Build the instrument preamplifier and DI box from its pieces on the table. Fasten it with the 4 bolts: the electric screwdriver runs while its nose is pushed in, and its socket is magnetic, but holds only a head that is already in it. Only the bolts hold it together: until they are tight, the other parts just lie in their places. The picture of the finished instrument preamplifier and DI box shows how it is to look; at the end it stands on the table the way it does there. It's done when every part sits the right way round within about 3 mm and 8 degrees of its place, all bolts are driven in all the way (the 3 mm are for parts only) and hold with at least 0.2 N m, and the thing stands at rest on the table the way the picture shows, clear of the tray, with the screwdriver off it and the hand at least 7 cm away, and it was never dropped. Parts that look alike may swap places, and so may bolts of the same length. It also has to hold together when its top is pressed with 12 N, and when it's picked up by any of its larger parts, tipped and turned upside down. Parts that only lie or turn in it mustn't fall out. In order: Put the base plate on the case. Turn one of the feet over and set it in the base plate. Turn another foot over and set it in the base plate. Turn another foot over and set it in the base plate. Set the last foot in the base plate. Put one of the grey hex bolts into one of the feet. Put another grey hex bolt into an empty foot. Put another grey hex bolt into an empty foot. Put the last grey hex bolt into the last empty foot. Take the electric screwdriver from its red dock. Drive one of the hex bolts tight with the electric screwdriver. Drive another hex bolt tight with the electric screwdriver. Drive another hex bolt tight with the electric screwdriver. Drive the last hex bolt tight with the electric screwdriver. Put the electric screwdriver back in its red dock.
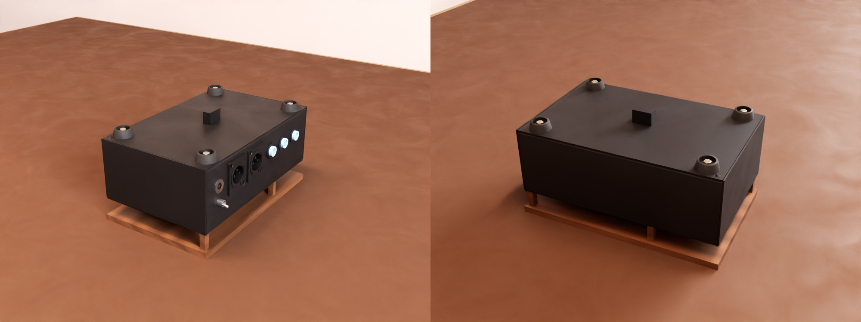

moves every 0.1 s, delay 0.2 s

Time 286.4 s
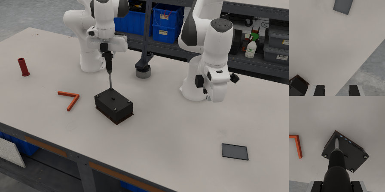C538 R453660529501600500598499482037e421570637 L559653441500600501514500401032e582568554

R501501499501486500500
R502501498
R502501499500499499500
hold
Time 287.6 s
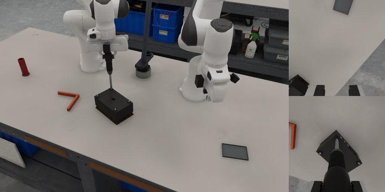C538 R454662529501600501600499505037e420569635 L559653441500600501514500401032e582568554

R499504501
hold
R500504501
R500504500
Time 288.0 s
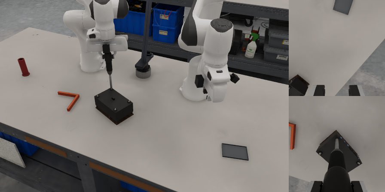C538 R453662529502600500600498505037e420569636 L559653441500600501514500401032e582568554

R501504500
hold
R500504501
hold
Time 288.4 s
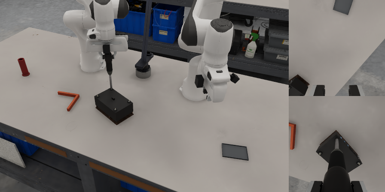C538 R453662529501600501600499505037e420569635 L559653441500600501514500401032e582568554

hold
R500504501
hold
hold
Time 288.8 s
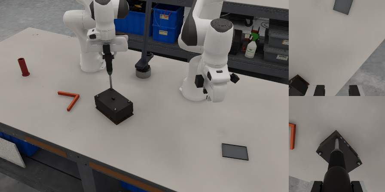C538 R453662529501600501600499505037e420569635 L559653441500600501514500401032e582568554

hold
hold
hold
hold
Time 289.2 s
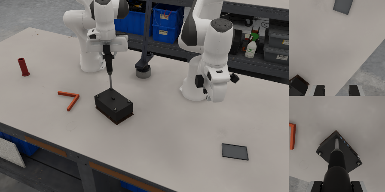C538 R453662529501600500600499505037e420569635 L559653441500600501514500401032e582568554

hold
hold
hold
hold
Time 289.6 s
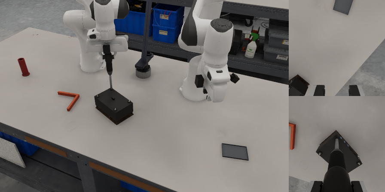C538 R453662529501600500600499505037e420569635 L559653441500600501514500401032e582568554

hold
R500504500
hold
R500504500
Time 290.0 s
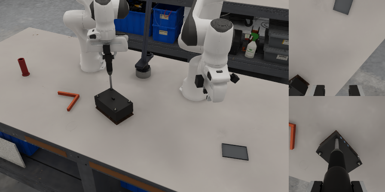C538 R454662529501600500600499505037e420569635 L559653441500600501514500401032e582568554

hold
R500504501
hold
R500504501
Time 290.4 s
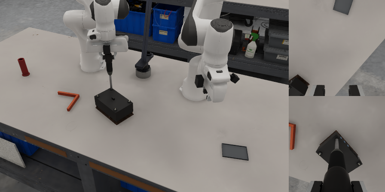C538 R454663529501600501600499505037e420569635 L559653441500600501514500401032e582568554

hold
hold
hold
hold
